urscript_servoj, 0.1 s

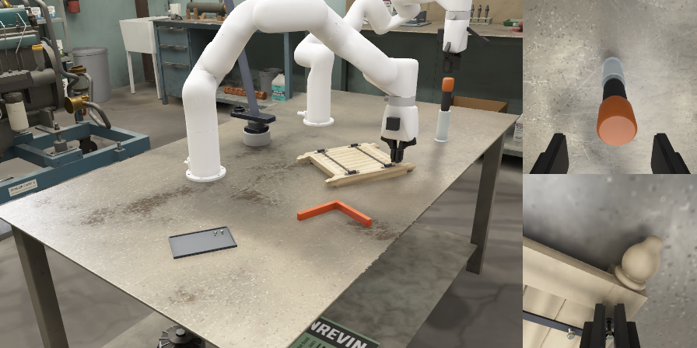R joints 40 36 -4 95 -5 52 -47, 543 9 63, 4 -11 -99, 100 -4 5, 6. L joints 106 -58 -75 100 -56 97 -149, 556 384 271, 0 0 -100, -2 -100 0, 62. Camera 1088 -1303 596, -58 71 -39, 78 62 -3
servoj([0.7053, 0.6201, -0.0712, 1.6621, -0.0900, 0.8992, -0.8168]) # right
rq_move(238) # right
servoj([1.8426, -1.0177, -1.3112, 1.7521, -0.9737, 1.6906, -2.5946]) # left
rq_move(78) # left

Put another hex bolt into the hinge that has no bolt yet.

servoj([0.7052, 0.6216, -0.0711, 1.6630, -0.0902, 0.8967, -0.8165]) # right
rq_move(255) # right
